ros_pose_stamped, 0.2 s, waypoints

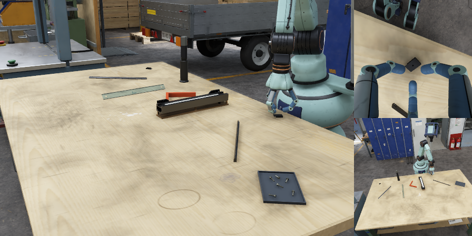R 250 168 23, 1 1 -100, 17 98 1, 36, tips 0 -26 133, 22 13 133, -23 13 133. Base. Camera 1192 1191 489, -43 -84 -34, -89 46 -1
pose: {position: {x: 0.2500, y: 0.1679, z: 0.0228}, orientation: {x: 0.087, y: 0.996, z: 0.005, w: 0.003}}
gripper: {position: 0.0357}
thumb: {thumb_x: 0.0000, thumb_y: -0.0260, thumb_z: 0.1330}
index: {index_x: 0.0221, index_y: 0.0132, index_z: 0.1327}
middle: {middle_x: -0.0226, middle_y: 0.0126, middle_z: 0.1328}
base: {forward: 0.0000, left: 0.0000, turn_left: 0.000}

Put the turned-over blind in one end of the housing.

pose: {position: {x: 0.2505, y: 0.1648, z: 0.0187}, orientation: {x: 0.217, y: 0.976, z: 0.005, w: 0.004}}
thumb: {thumb_x: 0.0000, thumb_y: -0.0251, thumb_z: 0.1326}
index: {index_x: 0.0213, index_y: 0.0124, index_z: 0.1326}
middle: {middle_x: -0.0218, middle_y: 0.0134, middle_z: 0.1322}
